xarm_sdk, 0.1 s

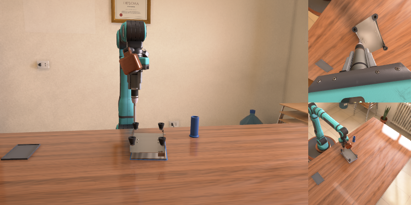R 533 -238 263, 0 0 -100, 79 61 0, 30. Base. Camera 1427 -802 418, -78 58 -21, 59 80 2
arm.set_servo_cartesian([532.9, -237.6, 263.3, -180.0, 0.0, 127.8])
arm.set_gripper_position(233)
base.move(0.0, 0.0, 0.0)

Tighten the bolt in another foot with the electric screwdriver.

arm.set_servo_cartesian([584.0, -279.0, 261.7, -179.9, 0.4, 127.8])
arm.set_gripper_position(156)
base.move(0.0, 0.2, 0.0)
